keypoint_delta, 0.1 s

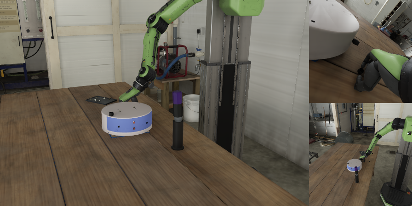R -132 509 1392, 0 100 0, -96 0 -26, 17, tips 17 24 106, 17 69 108, 6 44 75, -10 40 66. Base. Camera 508, 0 31 95, 100 1 0

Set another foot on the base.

R500502500504501501495501498t500500500i500500500m500500500r500500500 B500500500
